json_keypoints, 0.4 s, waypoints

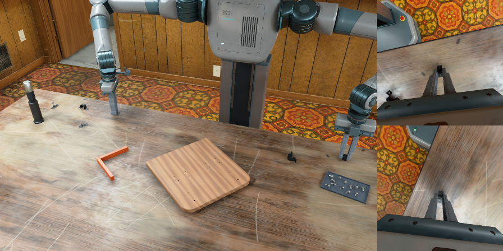R 334 -525 14, 0 0 -100, 95 30 0, 15. L 351 487 20, -1 1 -100, 7 100 0, 16. Base. Camera 1486 259 857, -77 -28 -57, -33 94 -1
{"right": {"points": [334.8, -526.0, 133.7, 317.4, -530.8, 13.8, 351.3, -520.1, 13.7]}, "left": {"points": [351.9, 486.3, 140.4, 351.7, 504.7, 20.5, 349.4, 469.3, 20.4]}, "base": [0.0, 0.0, 0.000]}

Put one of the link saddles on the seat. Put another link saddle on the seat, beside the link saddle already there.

{"right": {"points": [334.6, -526.1, 133.8, 324.6, -528.6, 13.8, 343.7, -522.6, 13.8]}, "left": {"points": [378.5, 425.1, 199.3, 380.4, 435.7, 79.3, 374.9, 416.3, 79.2]}, "base": [-0.1, 0.2, 0.001]}
